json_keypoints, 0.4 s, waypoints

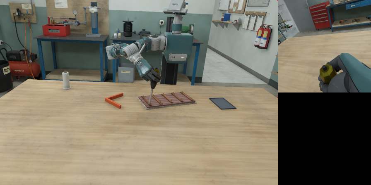R 627 -175 172, -2 77 -64, 100 -1 -3, 0, tips 14 39 121, 22 49 123, 5 50 123, -10 44 55, -22 42 51. Base. Camera 1684 -306 527, -92 2 -38, 1 100 4
{"arm": {"points": [629.3, -266.9, 248.7, 617.2, -174.9, 171.9, 637.2, -175.1, 171.2], "thumb": [13.5, 38.8, 121.4], "index": [22.5, 49.0, 122.7], "middle": [4.6, 50.0, 123.3], "ring": [-10.1, 43.8, 55.3], "little": [-21.9, 42.0, 51.1]}, "base": [0.0, 0.0, 0.000]}

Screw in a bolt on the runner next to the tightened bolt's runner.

{"arm": {"points": [629.5, -217.3, 254.1, 617.4, -144.0, 159.4, 637.4, -144.2, 158.7], "thumb": [13.9, 70.1, 106.4], "index": [18.7, 32.1, 113.8], "middle": [5.2, 38.1, 116.2], "ring": [-10.0, 42.4, 56.6], "little": [-21.2, 41.3, 51.3]}}
